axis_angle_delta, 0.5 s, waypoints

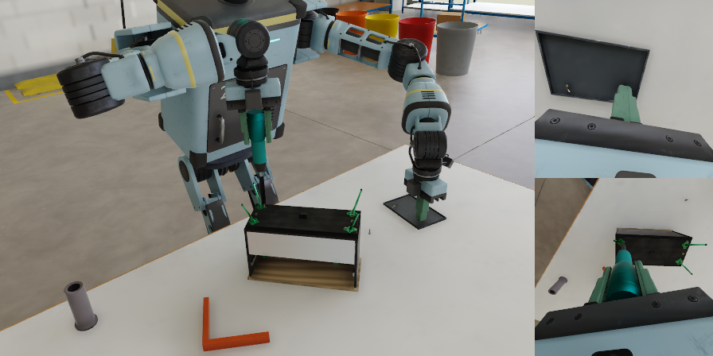R 395 -185 329, 3 -1 -100, 57 82 1, 36. L 550 214 22, 0 0 -100, 96 -27 0, 0. Base. Camera 1143 -685 716, -72 50 -48, 60 80 -7

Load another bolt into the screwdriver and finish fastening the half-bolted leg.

right position: 0.3 0.2 -0.2; rotation: -0.81 0.58 -0.03 0.6; gripper: 0.0
left position: 0.0 0.1 0.5; rotation: 0.73 0.54 0.42 0.1; gripper: 1.4
